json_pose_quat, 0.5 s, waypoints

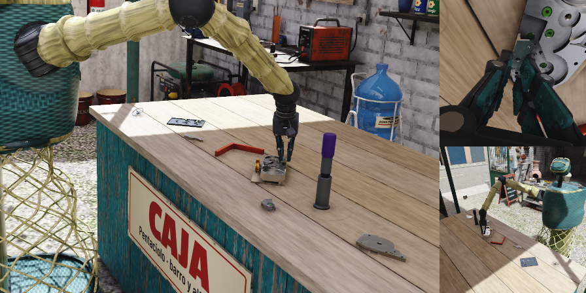R 830 -358 57, 19 23 -95, -87 50 -5, 13. Base. Camera -11 -1999 643, 33 89 -30, 94 -33 6
{"arm": {"position": [0.830, -0.358, 0.057], "rotation": [0.143, -0.498, 0.853, 0.053], "gripper": 0.013}, "base": [0.000, 0.000, 0.000]}

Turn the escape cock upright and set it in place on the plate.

{"arm": {"position": [0.830, -0.360, 0.054], "rotation": [0.142, -0.498, 0.853, 0.053], "gripper": 0.000}}
